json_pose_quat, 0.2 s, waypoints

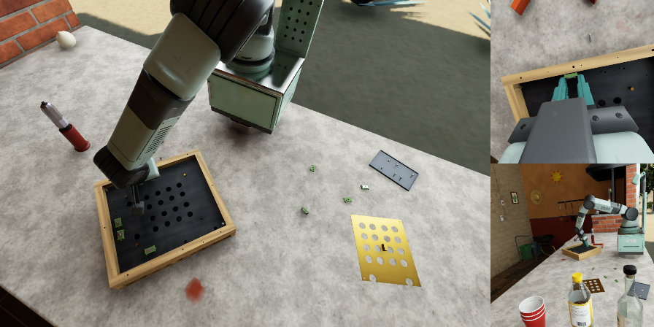R 434 -137 62, -25 -32 -91, -78 63 -1, 22. Camera 604 231 644, -51 -19 -84, -44 89 6
{"arm": {"position": [0.434, -0.137, 0.062], "rotation": [0.186, 0.421, -0.883, 0.092], "gripper": 0.022}}

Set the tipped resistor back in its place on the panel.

{"arm": {"position": [0.438, -0.132, 0.071], "rotation": [0.178, 0.422, -0.885, 0.088], "gripper": 0.017}}
